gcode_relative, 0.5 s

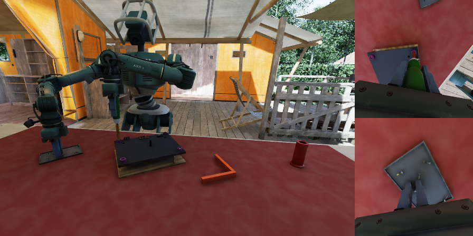R 518 -214 17, 1 1 -100, -91 -42 -1, 11. L 447 18 187, 1 1 -100, -98 -18 -1, 34. Base. Camera 1069 346 370, -95 -11 -30, -12 99 2

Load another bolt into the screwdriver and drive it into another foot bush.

T1 G91 G1 X-0.1 Y0.1 Z-0.8
T2 G91 G1 X0.0 Y0.0 Z0.0 A0.0 B0.0 C0.0 S0.0
